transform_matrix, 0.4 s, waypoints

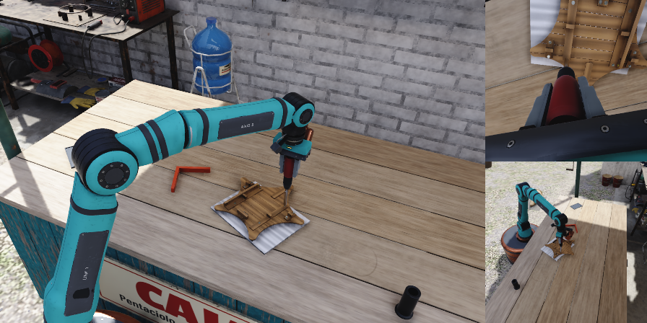R 702 -410 939, -1 0 -100, 7 100 0, 34. Base. Camera -267 -667 1732, 73 32 -61, 41 -91 2
matrix: -0.997 0.072 -0.014 0.702 0.072 0.997 0.000 -0.410 0.014 -0.001 -1.000 0.939; gripper: 0.034
base: 0.000 0.000 0.000

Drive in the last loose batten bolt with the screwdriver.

matrix: -0.997 0.072 -0.013 0.702 0.072 0.997 -0.001 -0.409 0.013 -0.002 -1.000 0.936; gripper: 0.024
